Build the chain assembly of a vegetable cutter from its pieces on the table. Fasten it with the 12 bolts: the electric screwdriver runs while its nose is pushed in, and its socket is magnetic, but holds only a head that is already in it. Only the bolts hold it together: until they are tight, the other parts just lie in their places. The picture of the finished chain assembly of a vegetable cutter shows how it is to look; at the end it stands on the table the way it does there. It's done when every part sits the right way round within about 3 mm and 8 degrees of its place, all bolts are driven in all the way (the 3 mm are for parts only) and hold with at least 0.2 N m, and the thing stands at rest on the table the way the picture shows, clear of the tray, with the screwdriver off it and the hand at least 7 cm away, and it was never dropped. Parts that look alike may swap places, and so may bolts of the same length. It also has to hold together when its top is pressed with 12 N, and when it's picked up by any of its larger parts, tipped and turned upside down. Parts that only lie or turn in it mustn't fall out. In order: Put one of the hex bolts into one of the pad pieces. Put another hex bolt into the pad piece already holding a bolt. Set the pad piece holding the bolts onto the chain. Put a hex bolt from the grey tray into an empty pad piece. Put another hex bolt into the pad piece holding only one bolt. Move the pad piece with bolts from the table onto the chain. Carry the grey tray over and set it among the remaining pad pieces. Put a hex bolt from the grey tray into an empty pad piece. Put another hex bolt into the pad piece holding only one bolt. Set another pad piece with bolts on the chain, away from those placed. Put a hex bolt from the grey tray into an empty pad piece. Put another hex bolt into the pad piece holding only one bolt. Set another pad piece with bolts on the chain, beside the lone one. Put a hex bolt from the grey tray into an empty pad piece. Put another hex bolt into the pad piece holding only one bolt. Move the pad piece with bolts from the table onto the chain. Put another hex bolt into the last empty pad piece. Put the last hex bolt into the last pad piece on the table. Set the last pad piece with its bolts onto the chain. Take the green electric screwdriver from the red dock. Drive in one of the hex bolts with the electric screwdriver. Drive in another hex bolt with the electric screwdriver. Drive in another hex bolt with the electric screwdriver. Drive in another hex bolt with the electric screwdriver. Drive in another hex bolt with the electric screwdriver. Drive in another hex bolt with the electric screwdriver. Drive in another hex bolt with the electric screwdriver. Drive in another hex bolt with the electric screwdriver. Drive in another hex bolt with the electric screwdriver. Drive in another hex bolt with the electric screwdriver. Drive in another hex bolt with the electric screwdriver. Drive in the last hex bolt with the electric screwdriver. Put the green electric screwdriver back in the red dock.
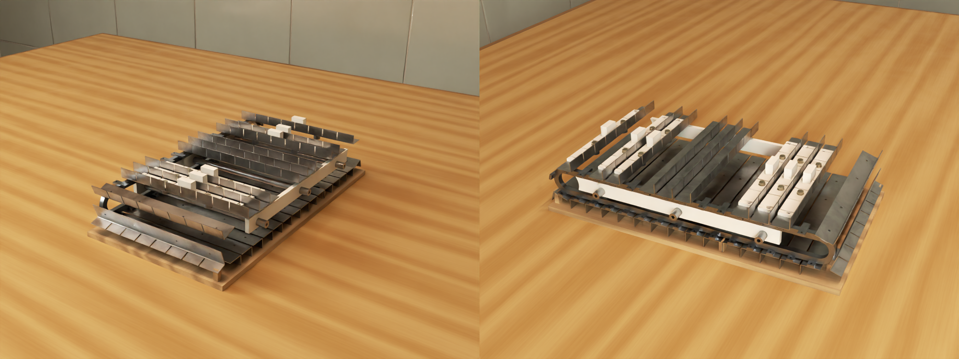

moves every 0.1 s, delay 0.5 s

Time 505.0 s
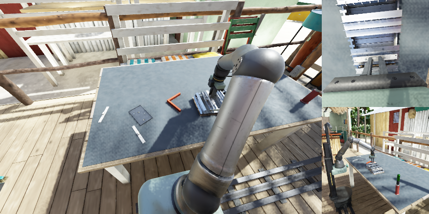C547 R580632397500600501512501401017e556537317

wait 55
R500501500
R500504500
R500506500499500500500
R500505501
R500505501
R500505500
R500505500
R500504499
R500504499
R500504499
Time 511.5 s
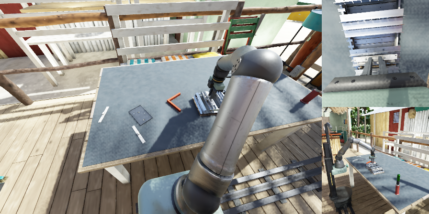C547 R580635397500600500512500401017e557538319

R500505500
R500504501
R500503501
R500502500
R500502499
